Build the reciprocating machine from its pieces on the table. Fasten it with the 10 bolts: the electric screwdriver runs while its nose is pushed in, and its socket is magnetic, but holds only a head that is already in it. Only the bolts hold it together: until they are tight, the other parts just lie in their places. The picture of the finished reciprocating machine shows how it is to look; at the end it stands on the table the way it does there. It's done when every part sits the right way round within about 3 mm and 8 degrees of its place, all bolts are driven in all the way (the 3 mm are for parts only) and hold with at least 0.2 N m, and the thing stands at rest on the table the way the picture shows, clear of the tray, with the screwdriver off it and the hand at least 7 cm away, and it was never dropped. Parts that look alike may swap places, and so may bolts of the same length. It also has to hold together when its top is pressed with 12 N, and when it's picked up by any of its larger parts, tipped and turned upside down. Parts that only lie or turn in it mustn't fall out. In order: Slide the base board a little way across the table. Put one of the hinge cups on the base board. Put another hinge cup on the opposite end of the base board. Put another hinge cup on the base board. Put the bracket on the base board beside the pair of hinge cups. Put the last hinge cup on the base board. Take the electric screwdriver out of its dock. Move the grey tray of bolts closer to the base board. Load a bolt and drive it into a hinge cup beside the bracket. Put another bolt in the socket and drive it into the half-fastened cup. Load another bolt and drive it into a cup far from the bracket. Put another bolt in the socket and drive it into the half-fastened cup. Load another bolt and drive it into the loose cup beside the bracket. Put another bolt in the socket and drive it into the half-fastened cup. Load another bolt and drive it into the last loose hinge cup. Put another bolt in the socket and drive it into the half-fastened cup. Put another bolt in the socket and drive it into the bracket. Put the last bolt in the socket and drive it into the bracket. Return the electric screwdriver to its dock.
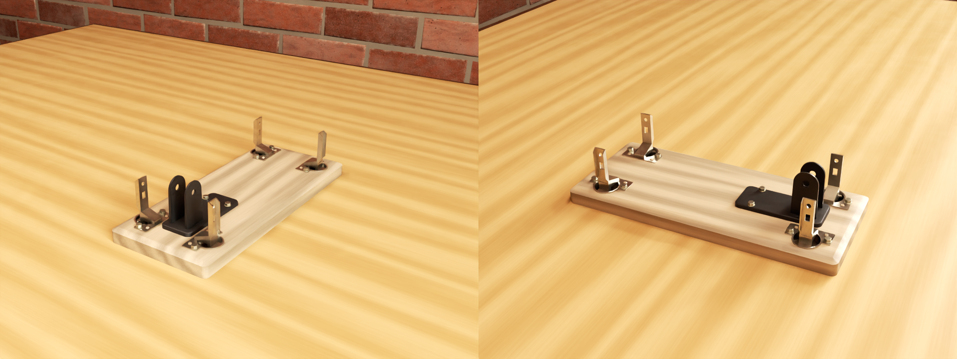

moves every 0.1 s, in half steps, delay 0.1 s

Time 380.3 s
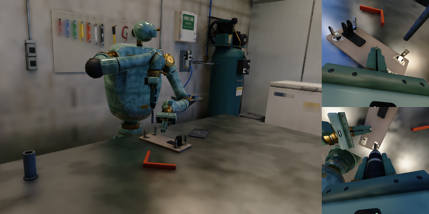C512 R494556553499600501494501400033e428514528 L508596555484543411402501518002e546578670

R584476513 L562472514469468502500
R586476512 L556476514471470501500
R580478514 L542482511477478500500
R568484513 L529488507485484500500
R550488509 L514494505492492500500
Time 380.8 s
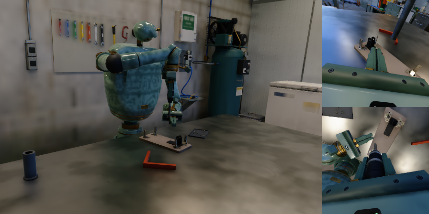C512 R517550556499600501494501400033e450509533 L523588558507520402400500493002e532585682

R533492506
R516494504
hold
hold
L500500500
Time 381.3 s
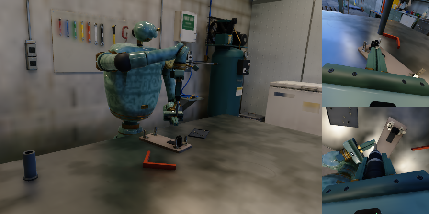C512 R525548558500600500494500400033e457507537 L525587558510516402401500489002e529586684

L500500500
hold
hold
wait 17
R500500500e502510501
R501508502
